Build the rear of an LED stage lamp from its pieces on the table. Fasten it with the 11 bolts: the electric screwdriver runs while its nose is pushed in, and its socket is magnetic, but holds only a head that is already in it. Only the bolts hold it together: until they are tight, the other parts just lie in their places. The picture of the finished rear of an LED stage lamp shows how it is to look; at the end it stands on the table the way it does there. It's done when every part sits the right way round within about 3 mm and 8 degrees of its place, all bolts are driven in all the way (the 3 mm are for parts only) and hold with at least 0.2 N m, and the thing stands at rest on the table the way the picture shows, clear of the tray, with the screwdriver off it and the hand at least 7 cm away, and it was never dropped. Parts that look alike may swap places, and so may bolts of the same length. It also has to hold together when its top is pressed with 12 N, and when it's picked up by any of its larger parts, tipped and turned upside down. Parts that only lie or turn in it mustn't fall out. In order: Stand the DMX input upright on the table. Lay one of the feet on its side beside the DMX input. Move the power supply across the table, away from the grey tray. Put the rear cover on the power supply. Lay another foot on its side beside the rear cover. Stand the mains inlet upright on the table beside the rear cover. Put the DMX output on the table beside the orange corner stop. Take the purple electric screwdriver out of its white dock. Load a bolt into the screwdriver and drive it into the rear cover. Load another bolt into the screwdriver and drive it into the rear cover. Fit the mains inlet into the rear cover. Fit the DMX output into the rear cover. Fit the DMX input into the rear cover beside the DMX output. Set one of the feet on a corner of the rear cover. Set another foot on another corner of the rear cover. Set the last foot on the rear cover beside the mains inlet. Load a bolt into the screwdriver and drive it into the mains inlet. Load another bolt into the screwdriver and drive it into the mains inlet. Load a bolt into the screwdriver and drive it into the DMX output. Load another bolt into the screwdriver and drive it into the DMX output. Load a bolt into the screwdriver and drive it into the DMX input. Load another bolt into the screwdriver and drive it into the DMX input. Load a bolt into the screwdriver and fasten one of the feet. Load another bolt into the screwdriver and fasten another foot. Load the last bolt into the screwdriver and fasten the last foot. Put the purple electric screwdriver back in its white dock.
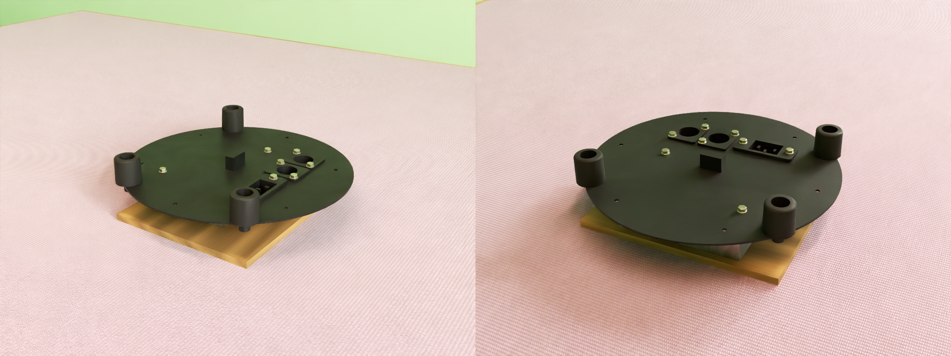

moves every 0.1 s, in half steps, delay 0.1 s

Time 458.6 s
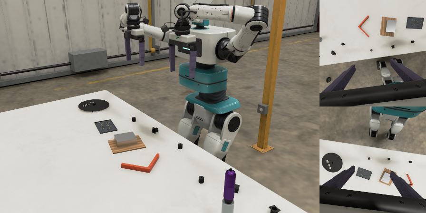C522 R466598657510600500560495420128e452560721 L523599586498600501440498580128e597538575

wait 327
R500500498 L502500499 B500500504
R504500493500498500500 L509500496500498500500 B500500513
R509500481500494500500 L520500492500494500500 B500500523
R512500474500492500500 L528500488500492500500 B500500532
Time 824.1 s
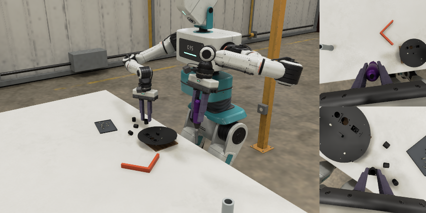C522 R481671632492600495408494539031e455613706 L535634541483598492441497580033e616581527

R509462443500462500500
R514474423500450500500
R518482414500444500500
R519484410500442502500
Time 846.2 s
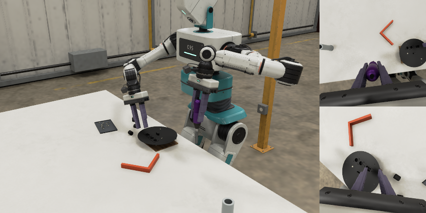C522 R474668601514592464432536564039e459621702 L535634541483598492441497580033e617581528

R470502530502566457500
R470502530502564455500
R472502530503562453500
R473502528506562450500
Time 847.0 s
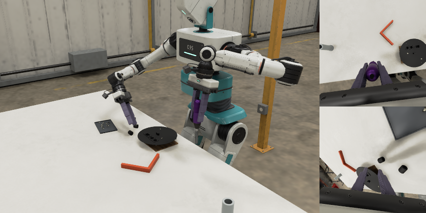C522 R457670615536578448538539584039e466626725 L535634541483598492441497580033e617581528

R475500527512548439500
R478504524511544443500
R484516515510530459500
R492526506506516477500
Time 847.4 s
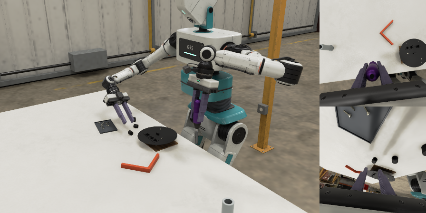C522 R451674623548564439577504564039e468627729 L535634541483598492441497580033e617581527

R499528498
R503526495
R503516497
hold
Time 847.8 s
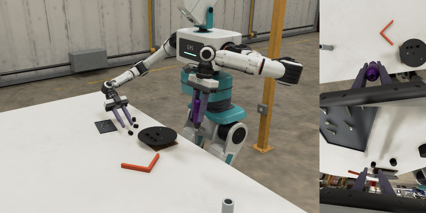C522 R451679622549562439578500562039e469630727 L535634541483598492441497580033e617581527

hold
hold
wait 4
R503508495
R507516489
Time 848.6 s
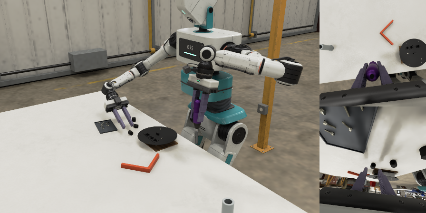C522 R451679622549562439578500562039e469630727 L535634541483598492441497580033e617581527

R507520487
R507520489502502500500
R509520488
R509518488
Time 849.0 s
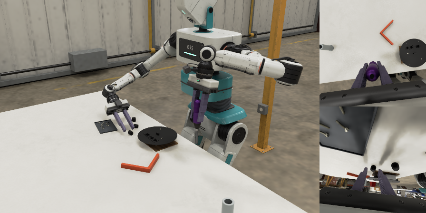C522 R453684619548563439579500562039e470632724 L535634541483598492441497580033e617581527

R504512493
hold
R500500500
R500500500500500500462
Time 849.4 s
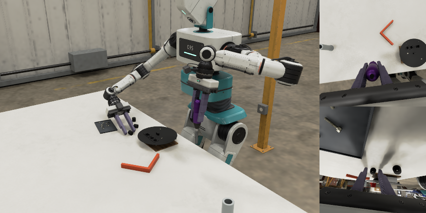C522 R454686618548563439579500562039e470632723 L535634541483598492441497580033e617581527

hold
hold
hold
hold
hold
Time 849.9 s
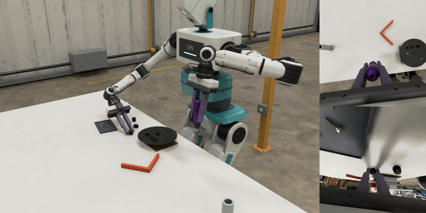C522 R454686618548563439579500562021e470633723 L535634541483598492441497580033e617581527

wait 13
R500498500
R500484500
R500466500e498496508
R502450500
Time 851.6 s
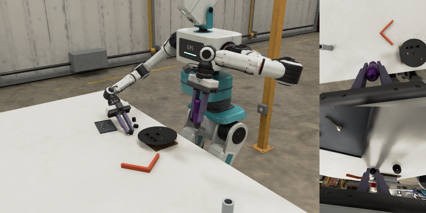C522 R454682618548563439579500562021e470632724 L535634541483598492441497580033e617581527

R509442498498498501500
R519450490490488518500
R532468485483476537500
R546482480478468550500
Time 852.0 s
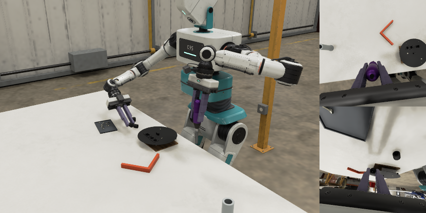C522 R458671616544566439571516568021e469629727 L535634541483598492441497580033e617581527

R553490476476462558500
R556494472476460558500
R556492472478460558500
R555492474480460559500
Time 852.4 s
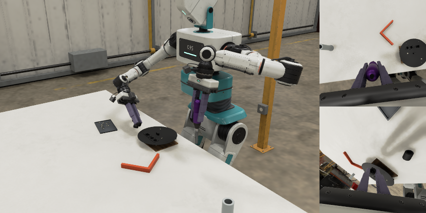C522 R469668610533571438539550578021e469630727 L535634541483598492441497580033e616581527

R555492476480458557500
R555492476482456557500
R553490476484456558500
R553490476487454556500
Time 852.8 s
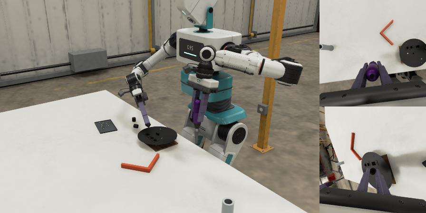C522 R483664603520574436485567573021e468631723 L535634541483598492441497580033e616581527

R553492476489454557500
R553492476489452557500
R555490476491452555500
R555490476493452554500
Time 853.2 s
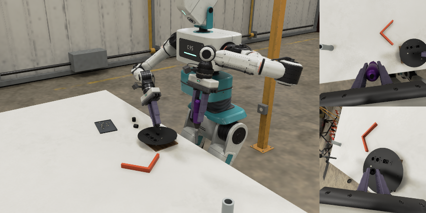C522 R499662597509576435429550549021e466631711 L535634541483598491441497580033e616581527

R555492474495450554500
R555492474497448555500
R555494474498450553500
R546502478499454547500
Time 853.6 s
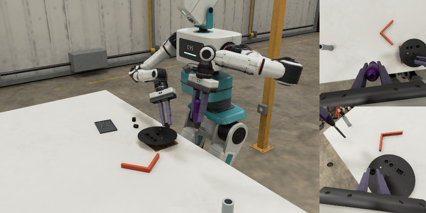C522 R512661593503576435403519518021e464629693 L535634541483598491441497580033e616581527

R535510484501460541500e496476439
R523516491500476525500
R513522497501492506500
R506530499
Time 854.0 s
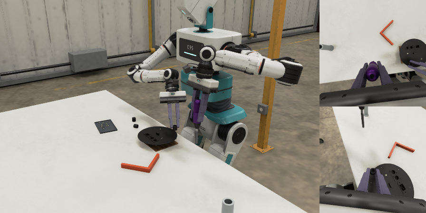C522 R520665590500577436400494494021e465627685 L535634541483598492441497580033e617581527

R502536500
R500530500
R498522501
R498514501
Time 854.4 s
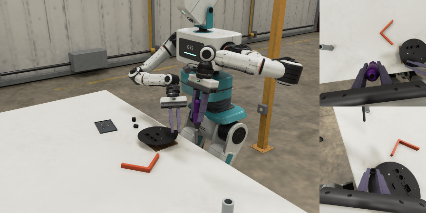C522 R521671590500577436400495494021e466629687 L535634541483598492441497580033e617581527

hold
hold
hold
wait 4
R500500502500500502500
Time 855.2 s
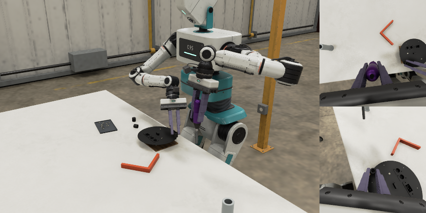C522 R520672590500577436400495494021e466630687 L535634541483598492441497580033e617581527

hold
R502500500
hold
hold
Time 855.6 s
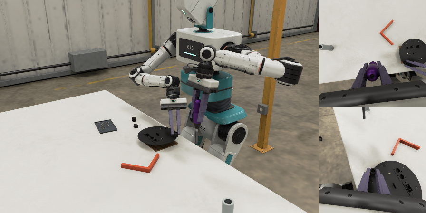C522 R520672590499576436400494494021e466630687 L535634541483598492441497580033e617581527

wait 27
R500504500
R500508500
R500508500
hold
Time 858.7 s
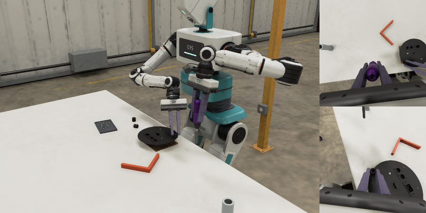C522 R520673590499577436400494494021e467630687 L535634541483598492441497580033e617581527

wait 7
R500500500500500500515
R500500500500500500509
hold
hold
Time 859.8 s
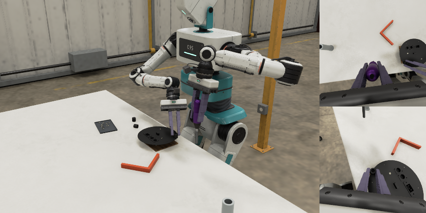C522 R520673590499577436400494494035e467630687 L535634541483598492441497580033e617581527

hold
hold
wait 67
R500496502
R500482508
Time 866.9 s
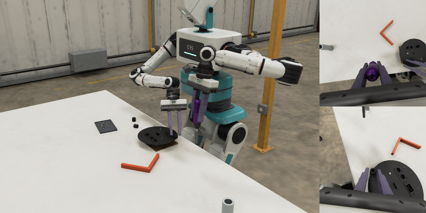C522 R520673590499577436400494494030e467630687 L535634541483598492441497580033e617581527

R496468516500500498509
R483464527503510486500
R469470536506520473500
R453484544510534457500
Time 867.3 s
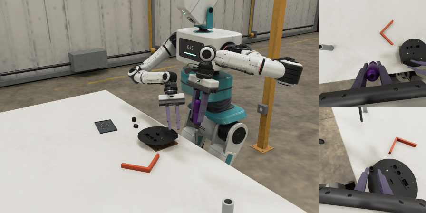C522 R515665597504578438401509505039e464628694 L535634541483598492441497580033e617581528

R441498550515544446500e487488591
R434506554518548443500
R430506553522550442500
R430504553526550442500
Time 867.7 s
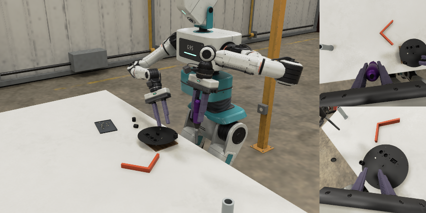C522 R497665607518582446423546544039e462625714 L535634541483598492441497580033e617581528

R431502556529548445500
R432504554533548446500
R434504552535548447500
R434504554539548450500
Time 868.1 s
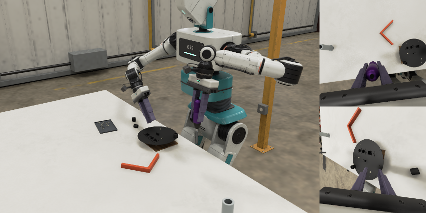C522 R482666617533584456462554575039e462621724 L535634541483598492441497580033e617581528

R433502556540546452500
R431502556544544453500
R431504556548544454500
R434506552549542456500
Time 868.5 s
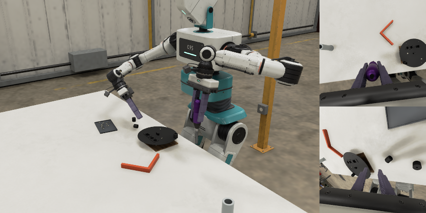C522 R462669631553580471515525596039e460617725 L535634541483598492441497580033e617581527

R441510548548540460500
R464520532535526473500
R484530517519512488500
R499532506
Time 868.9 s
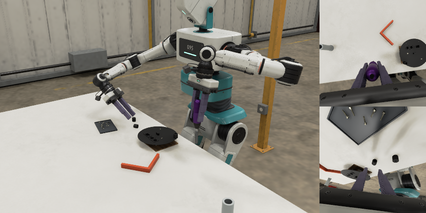C522 R455675638563575478534499594039e459617720 L535634541483598492441497580033e617581527

R504526499
R504516499
hold
hold
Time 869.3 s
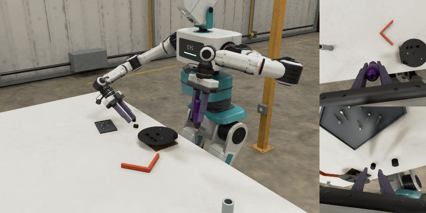C522 R455678638562575478534499594039e459618719 L535634541483598492441497580033e617581527

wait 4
R500502500
R505508497
R509518496
R514522495
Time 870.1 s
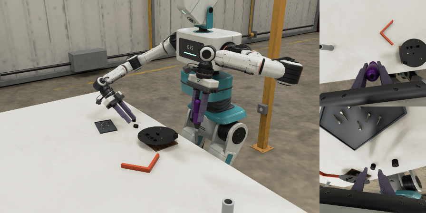C522 R456680637562575479534499594039e459619719 L535634541483598492441497580033e617581527

R514524495500502500500
R514524495
R514520495
R507512496
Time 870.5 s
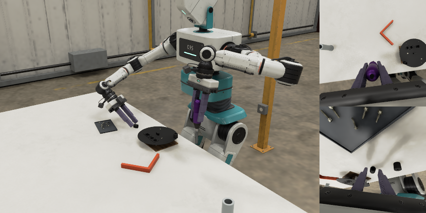C522 R459684636562575478535499594039e461621719 L535634541483598492441497580033e617581527

hold
hold
R500500500500500500462
hold
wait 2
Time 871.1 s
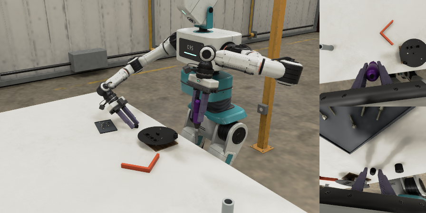C522 R460686636562575478535499594029e461621718 L535634541483598492441497580033e617581527

hold
hold
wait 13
R500496502
R500482500
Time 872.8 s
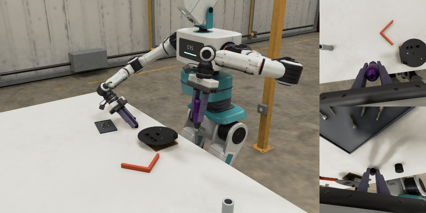C522 R460685636562575478535499594020e461621718 L535634541483598492441497580033e617581527

R502466499496496501500
R510462494482486508500
R519466490468472515500
R528478488456460522500
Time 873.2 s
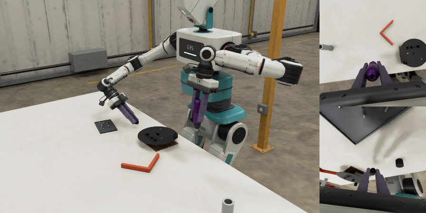C522 R463676633559576474519518596020e461620722 L535634541483598492441497580033e617581527

R530488485448456529500
R533492483445454532500
R533492483445452532500
R533492483447452535500
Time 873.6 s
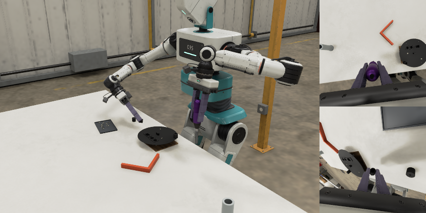C522 R472673630551577462476556580020e463621727 L535634541483598492441497580033e617581527

R531490483449452535500
R530492485450452537500
R531492483450452537500
R533490483452452540500
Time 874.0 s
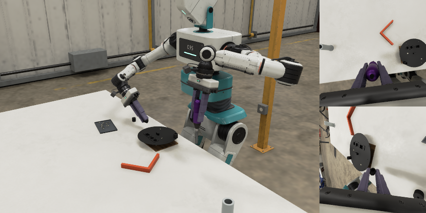C522 R480670627546574451439566544020e466623731 L535634541483598492441497580033e617581527

R533490483453452542500
R533492483453452542500
R535494484455452543500
R533492483456452545500
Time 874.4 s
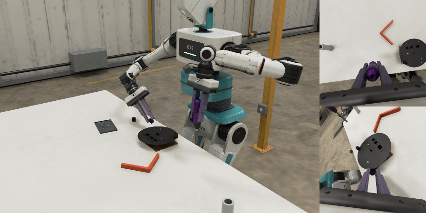C522 R489668625542570442412547494020e468624734 L535634541483598492441497580033e617581527

R532490485458452546500
R528494486458452548500
R526498488463454545500
R521506491474468533500
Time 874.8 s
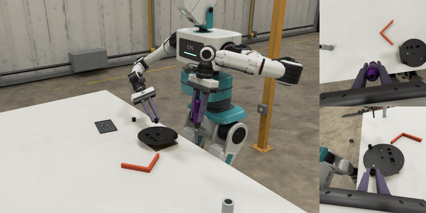C522 R497667623540565435414502449020e470625735 L535634541483598492441497580033e617581527

R516514492485482519500
R509520496492492508500
R502520500
hold
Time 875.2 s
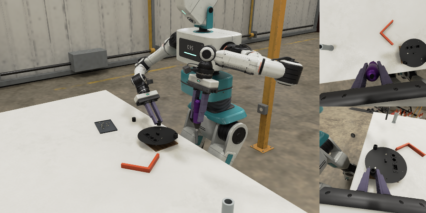C522 R499672623540563434417494445020e472627736 L535634541483598492441497580033e617581527

R500504502
hold
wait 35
R500502500
R498508501501500502500
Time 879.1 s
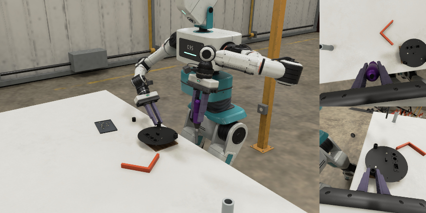C522 R499672623540564434417495445020e472627736 L535634541483598492441497580033e617581527

R498508501
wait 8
R500500500500500500515
R500500500500500500509
hold
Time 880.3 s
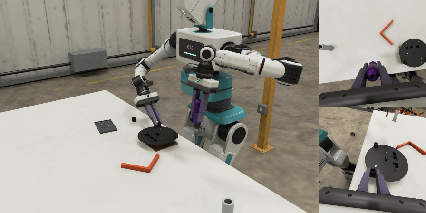C522 R499673623539564434417494445020e472627736 L535634541483598492441497580033e617581527

hold
hold
hold
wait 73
R497492503
